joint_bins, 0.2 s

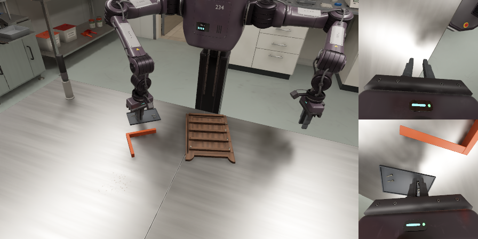R joints 90 31 -117 86 -72 1 -93, 480 -211 784, -9 -14 -99, 85 -53 0, 6. L joints 80 98 -95 108 -75 -4 -153, 328 492 849, 1 0 -100, -95 -31 -1, 24. Torso joints 704. Base. Camera 1314 248 1490, -76 -24 -60, -33 94 4

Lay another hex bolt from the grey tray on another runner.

129 142 135 144 139 124 128 0 128 127 125 127 130 127 128 56 131 128 128 128
